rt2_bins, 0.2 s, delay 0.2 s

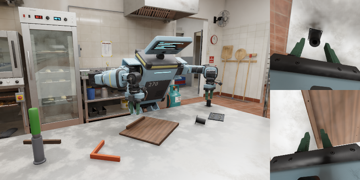R 448 -411 96, 0 0 -100, 87 50 0, 32. L 360 358 73, 0 0 -100, 14 -99 0, 58. Base. Camera 1321 -867 421, -87 46 -19, 47 88 -1

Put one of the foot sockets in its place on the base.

0 128 128 128 128 128 128 180 128 128 119 128 129 127 121 128 128 128
